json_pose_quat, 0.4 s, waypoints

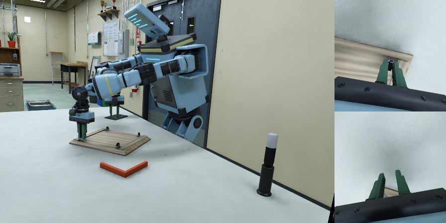R 397 -5 76, -1 0 -100, -94 34 1, 26. L 641 213 43, -1 1 -100, 59 -81 -1, 11. Base. Camera 927 1356 419, -54 -81 -20, -84 54 6
{"right": {"position": [0.397, -0.005, 0.076], "rotation": [0.004, 0.575, -0.818, -0.002], "gripper": 0.026}, "left": {"position": [0.641, 0.213, 0.043], "rotation": [0.005, -0.951, -0.309, 0.004], "gripper": 0.011}, "base": [0.000, 0.000, 0.000]}

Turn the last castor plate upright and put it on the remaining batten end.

{"right": {"rotation": [0.005, 0.575, -0.818, -0.001]}, "left": {"position": [0.642, 0.213, 0.041], "rotation": [0.005, -0.951, -0.309, 0.003], "gripper": 0.000}}
